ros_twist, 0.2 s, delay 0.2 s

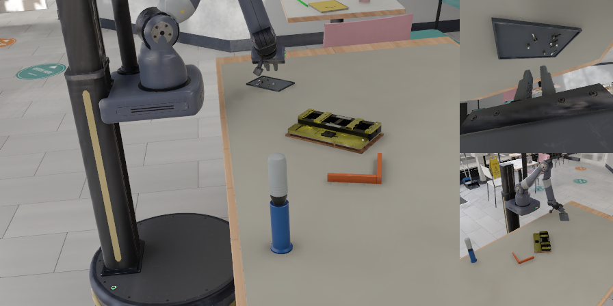R 419 256 69, 17 69 -70, -97 23 0, 17. Base. Camera 230 -1797 763, 1 90 -44, 100 -5 -8

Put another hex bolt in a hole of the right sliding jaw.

twist: {linear: {x: -0.013, y: 0.038, z: -0.063}, angular: {x: 0.10, y: -0.02, z: -0.01}}
gripper: {position: 0.017}
cmd_vel: {linear: {x: 0.000, y: 0.000}, angular: {z: 0.00}}
